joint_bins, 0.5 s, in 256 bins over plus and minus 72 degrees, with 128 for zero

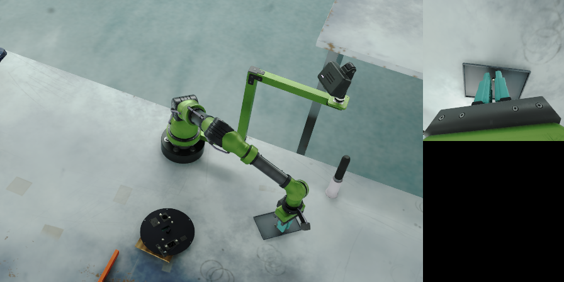R joints -41 57 45 78 -62 75 -169, 196 469 787, -2 -2 -100, 86 -52 0, 12. Camera 1297 494 2383, -64 -19 -75, -37 92 9

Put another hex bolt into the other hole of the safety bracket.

126 130 126 126 128 128 130 41
